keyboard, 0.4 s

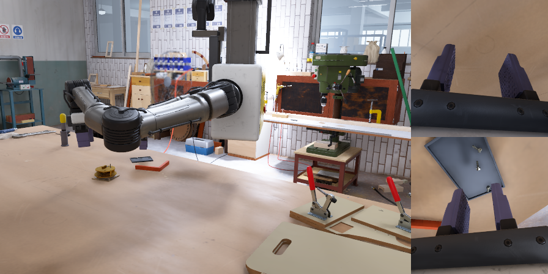R -330 483 1890, 0 100 0, -7 0 100, 32. L -408 290 1202, 8 100 1, 14 0 -99, 60. Base. Camera 557, 0 22 98, 100 -1 0

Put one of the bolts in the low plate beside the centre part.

R> f15
